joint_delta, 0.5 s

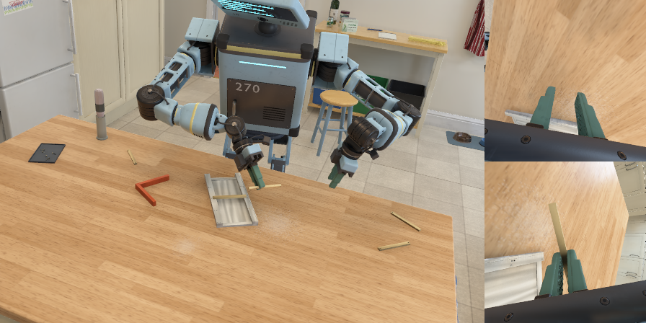R joints 91 23 -91 107 28 -53 -30, 517 59 887, 56 52 -65, 51 41 76, 8. L joints 79 55 -54 101 90 -97 -42, 463 291 910, -15 -26 -95, 98 9 -18, 30. Torso joints 436. Base. Camera 1777 118 1665, -87 -9 -48, -14 99 8

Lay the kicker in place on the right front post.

R568478490364820486381492 L445622511499465542185500 B500500500
